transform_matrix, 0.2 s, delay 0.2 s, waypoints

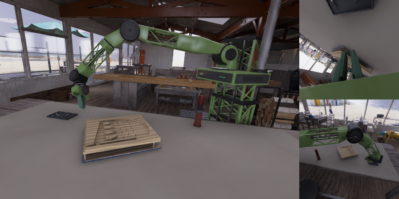R 1032 -62 67, -10 72 -69, -52 -63 -58, 12. Base. Camera 946 877 379, -34 -90 -26, -94 33 5
matrix: 0.847 -0.521 -0.104 1.032 -0.298 -0.629 0.718 -0.062 -0.439 -0.577 -0.688 0.067; gripper: 0.012
base: 0.000 0.000 0.000

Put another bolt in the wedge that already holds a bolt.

matrix: 0.753 -0.653 -0.082 1.042 -0.390 -0.544 0.743 -0.077 -0.530 -0.527 -0.664 0.064
base: -0.001 0.000 0.000
